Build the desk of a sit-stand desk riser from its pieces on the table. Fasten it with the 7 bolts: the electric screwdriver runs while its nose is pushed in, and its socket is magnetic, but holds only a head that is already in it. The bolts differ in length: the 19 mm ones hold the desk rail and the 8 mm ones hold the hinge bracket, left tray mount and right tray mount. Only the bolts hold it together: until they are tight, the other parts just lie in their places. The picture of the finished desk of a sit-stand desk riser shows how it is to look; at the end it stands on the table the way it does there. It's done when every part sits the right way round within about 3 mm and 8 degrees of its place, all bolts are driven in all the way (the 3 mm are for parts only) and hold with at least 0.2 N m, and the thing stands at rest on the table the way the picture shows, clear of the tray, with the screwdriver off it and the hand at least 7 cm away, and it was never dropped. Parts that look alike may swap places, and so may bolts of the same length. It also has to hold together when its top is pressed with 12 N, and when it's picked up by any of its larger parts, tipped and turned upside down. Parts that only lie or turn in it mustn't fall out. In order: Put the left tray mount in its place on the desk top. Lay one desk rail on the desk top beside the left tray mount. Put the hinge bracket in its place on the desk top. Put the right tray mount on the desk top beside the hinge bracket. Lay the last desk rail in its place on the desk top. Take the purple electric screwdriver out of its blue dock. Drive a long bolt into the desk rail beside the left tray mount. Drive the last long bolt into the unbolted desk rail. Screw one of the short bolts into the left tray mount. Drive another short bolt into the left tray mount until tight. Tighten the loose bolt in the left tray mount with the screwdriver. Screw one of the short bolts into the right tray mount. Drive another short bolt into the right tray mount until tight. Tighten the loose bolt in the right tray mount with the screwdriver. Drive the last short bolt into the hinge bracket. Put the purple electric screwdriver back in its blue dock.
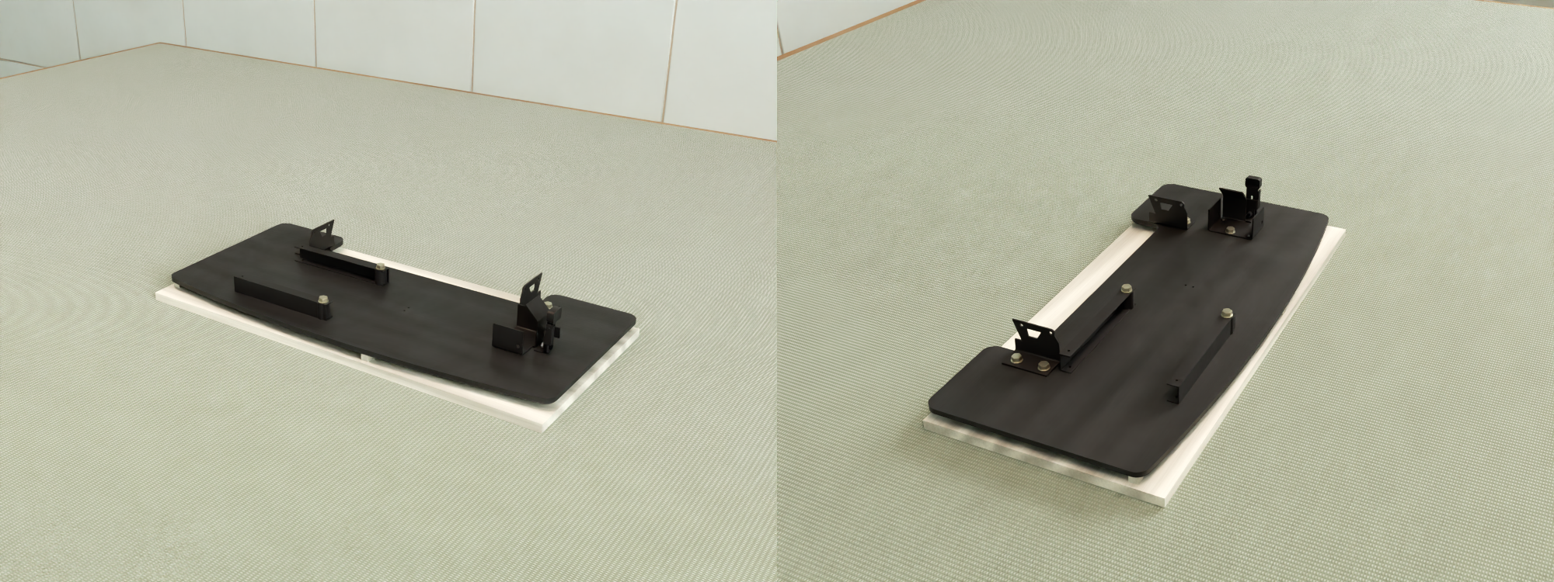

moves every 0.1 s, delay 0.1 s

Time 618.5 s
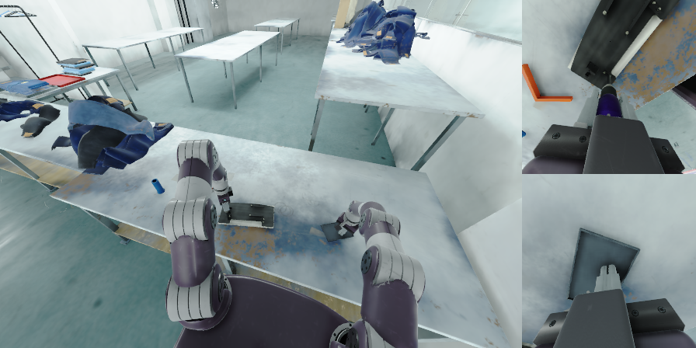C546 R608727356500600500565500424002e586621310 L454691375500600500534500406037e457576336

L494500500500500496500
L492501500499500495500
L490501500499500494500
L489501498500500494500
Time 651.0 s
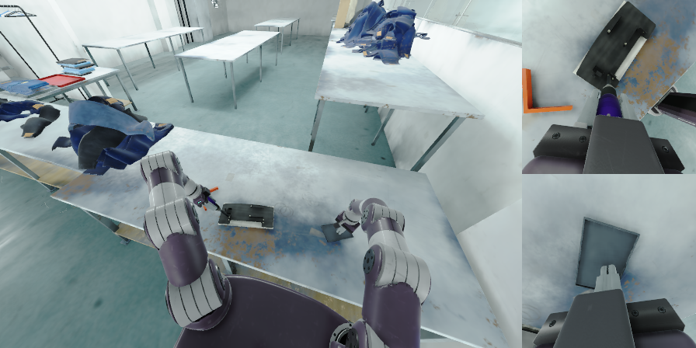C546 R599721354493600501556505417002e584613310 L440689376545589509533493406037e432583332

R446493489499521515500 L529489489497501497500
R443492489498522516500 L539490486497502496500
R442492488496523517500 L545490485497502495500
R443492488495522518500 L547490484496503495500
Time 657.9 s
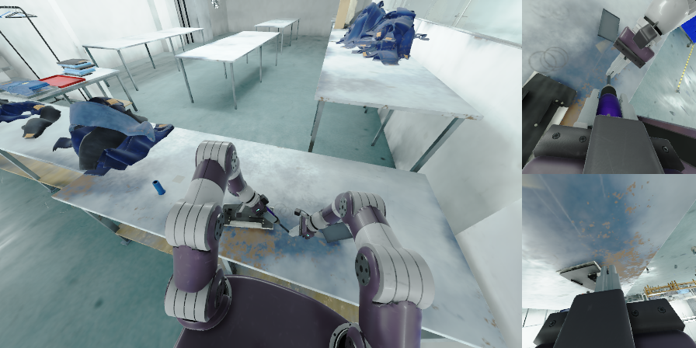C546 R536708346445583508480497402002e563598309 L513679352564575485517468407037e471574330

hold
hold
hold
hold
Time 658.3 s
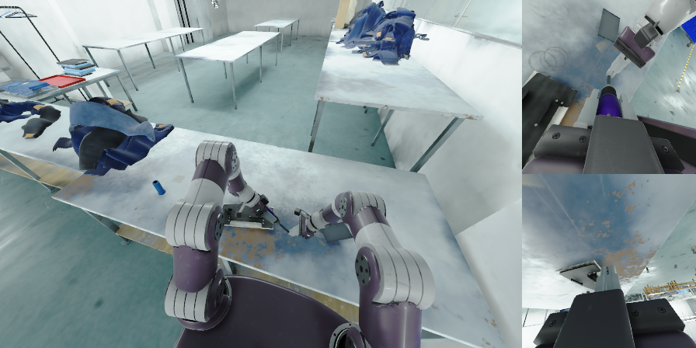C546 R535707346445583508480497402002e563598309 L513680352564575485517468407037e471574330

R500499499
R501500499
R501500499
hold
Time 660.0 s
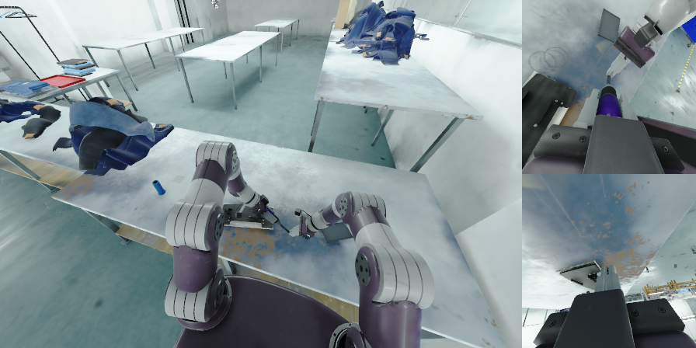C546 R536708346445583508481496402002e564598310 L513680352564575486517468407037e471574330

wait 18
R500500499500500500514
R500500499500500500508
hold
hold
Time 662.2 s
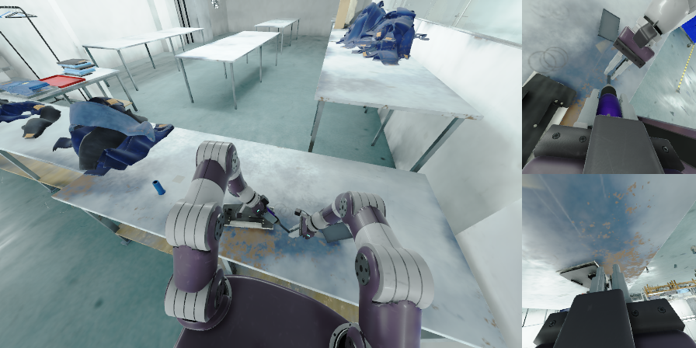C546 R536708346445583508481496402009e564599310 L514680352564575486517468407037e472574331

R501499498 L499498499
R509497497 L494494502500500501500
R519495495500500498500 L486492506500499503500
R533491492499500494500 L475495514500497507500
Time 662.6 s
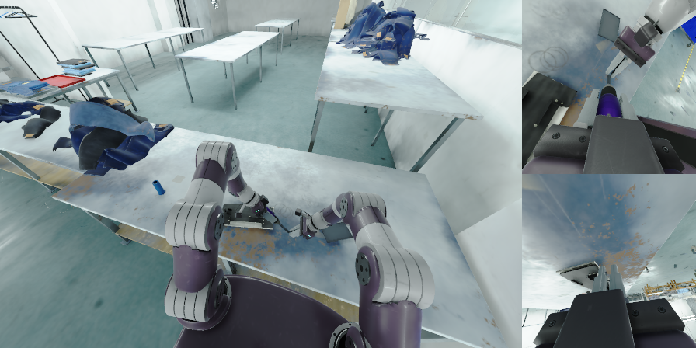C546 R538708346445583508481496402009e566597309 L512679353563576486518468407037e470573330

R544487489499500489500 L465499521500495512500
R551485487498500486500 L458502525500494515500
R554484486498500484500 L455502528500493517500
R554484486497500484500 L454502529500493517500
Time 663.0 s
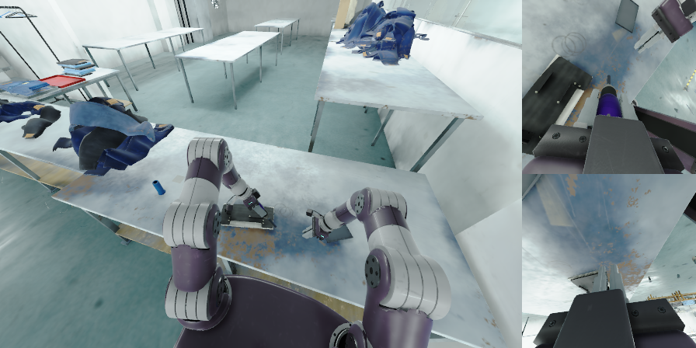C546 R557703341459591507480498402009e573588305 L496679362550586489530471409037e465571331

R555483486497500484500 L453502529501492517500
R555483486497500483500 L453502529502492517500
R555482487497500483500 L453502530503492518500
R552482488497500484500 L454501529503492518500
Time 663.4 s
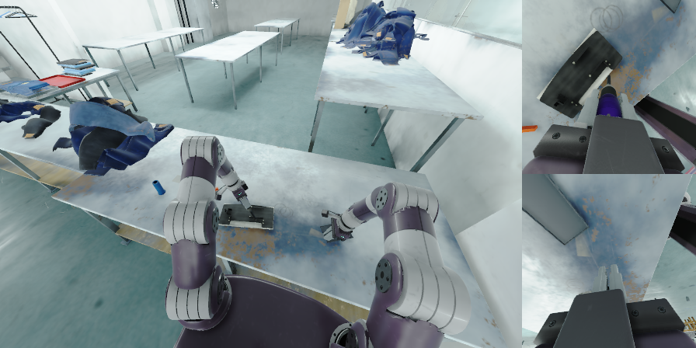C546 R580696336480598504479499402009e579579300 L477681375528596494545481413037e461572334

R549483488498500485500 L454501529503492517500
R538487490498499488500 L460501525503493514500
R526491494498499492500 L468503519503494511500
R514495496499500496500 L481507512503496507500
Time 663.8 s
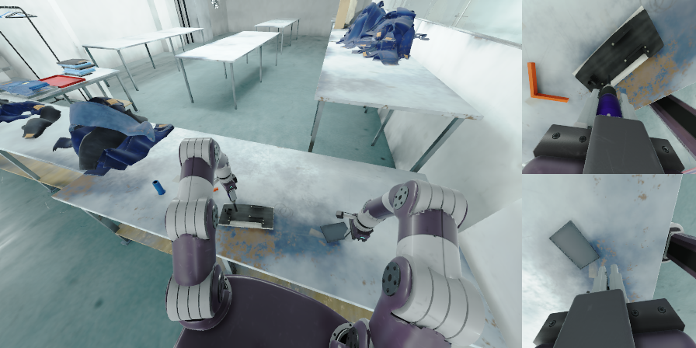C546 R598690332497600501480500402009e582574296 L459682386507600500557496418037e458576337

L491511505501498504500
hold
L500501499
hold
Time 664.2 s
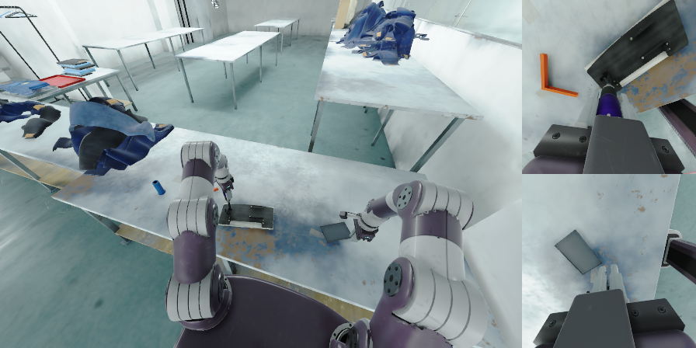C546 R600689331500600500480500402009e582574295 L455686389502600501559500419037e458579338

hold
hold
hold
hold
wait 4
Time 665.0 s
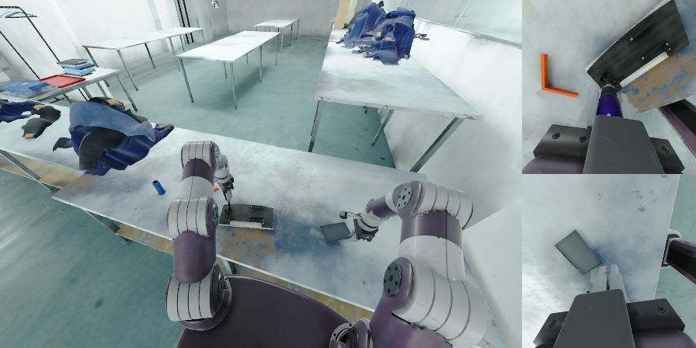C546 R600689331500600500480500402009e582574296 L455686389502600501559500419037e458579338

hold
hold
hold
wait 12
L500500499
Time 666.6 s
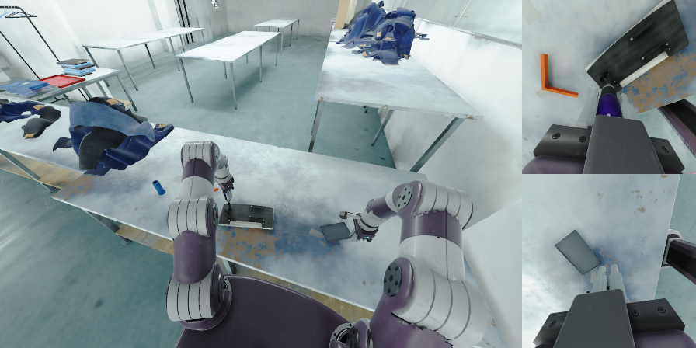C546 R600689331500600500480500402009e582574296 L455686389502600501559500419037e458579338

L499505498
L499509498
L499509498
L499507498
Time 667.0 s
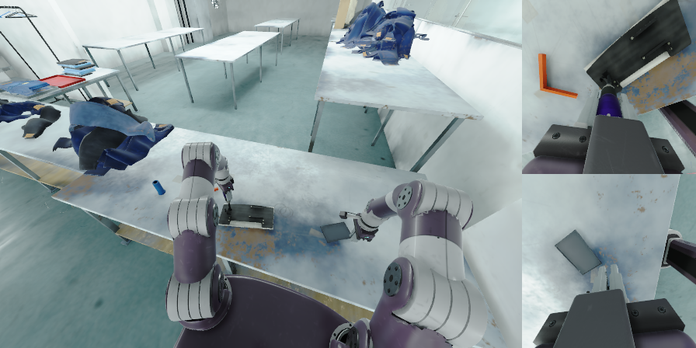C546 R600689331500600500480500402009e582574296 L455689388502600501559500419037e457582340

L499504498
L500502499
L500501499
hold
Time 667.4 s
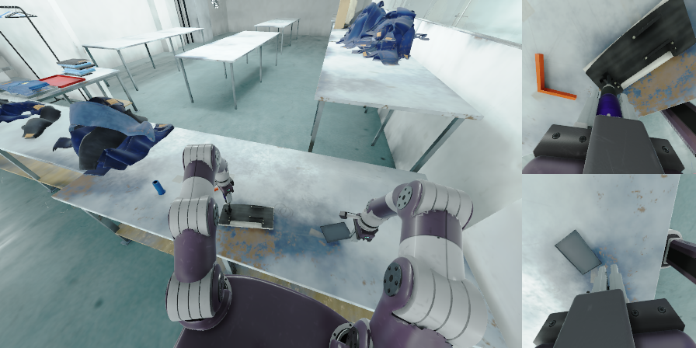C546 R600689331500600500480500402009e582574296 L454692388502600501559500419037e457583340

L500499499
hold
hold
hold
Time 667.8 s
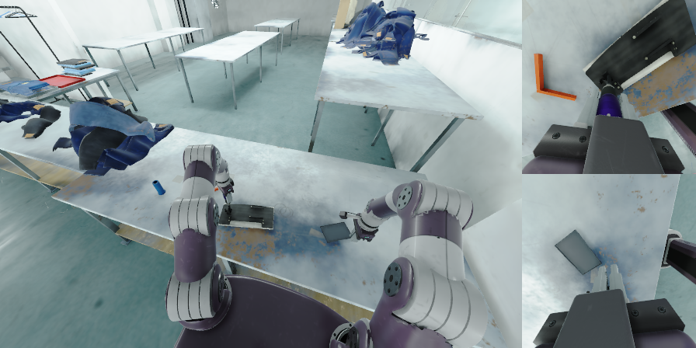C546 R600689331500600500480500402009e582574296 L454692388502600501559500419037e457584340

hold
L500499498
L500500498
L501500499
L501499499
hold
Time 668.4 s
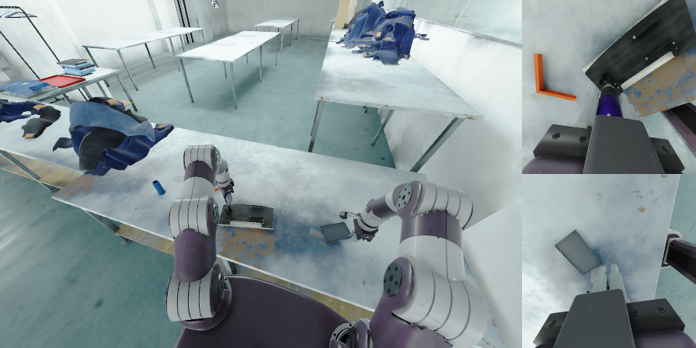C546 R600689331500600500480500402009e582574296 L454693388502600501559500419037e457584341

hold
L500499499
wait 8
L500501499
L500502499
L500503498
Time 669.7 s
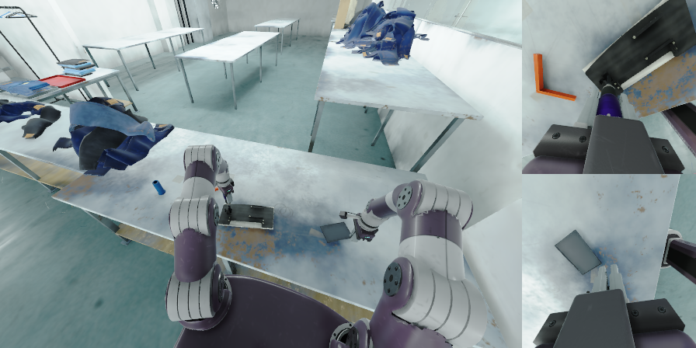C546 R600689331500600500480500402009e582574296 L454693389502600501559500419037e457584341

L500504498
hold
hold
hold
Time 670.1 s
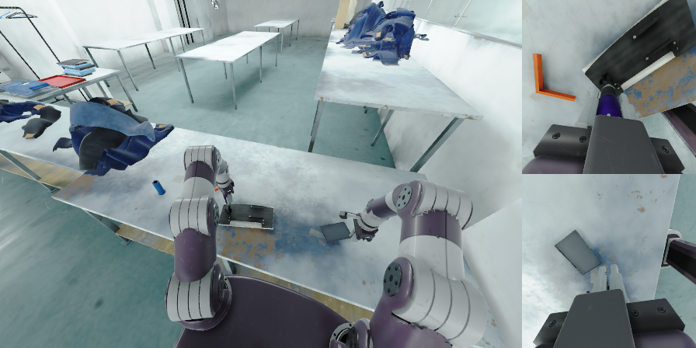C546 R600689331500600500480500402009e582574296 L454694389502600501559500419037e457585341

L500503499
hold
hold
hold
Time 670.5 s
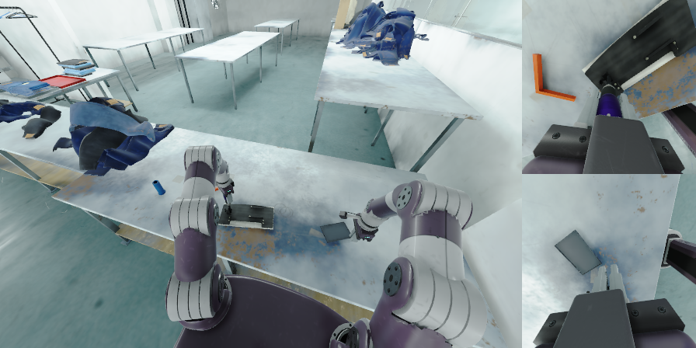C546 R600689331500600500480500402009e582574296 L454694389502600501559500419037e457585341

hold
hold
hold
hold
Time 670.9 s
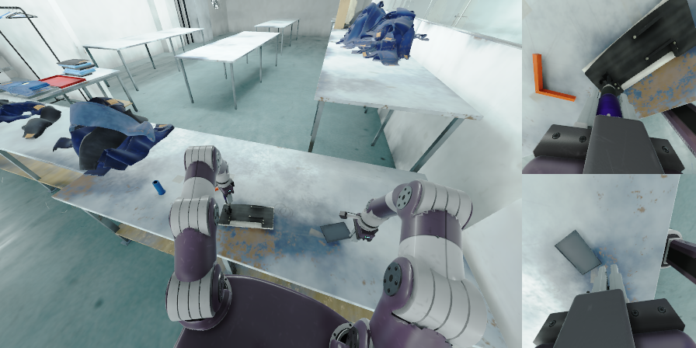C546 R600689331500600500480500402009e582574296 L454694389502600501559500419037e457585341

L500503499
hold
hold
hold
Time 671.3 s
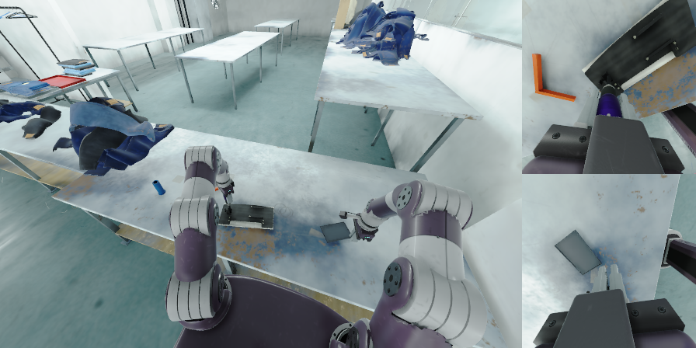C546 R600689331500600500480500402009e582574296 L454694389501600501559500419037e457585341

hold
hold
hold
hold
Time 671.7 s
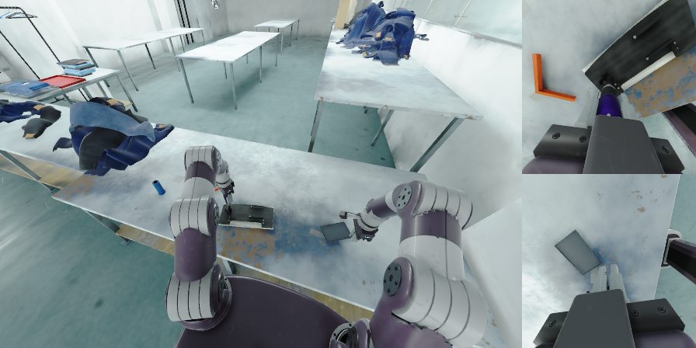C546 R600689331500600500480500402009e582574296 L454694389501600501559500419037e457585341

hold
L500503499
hold
hold
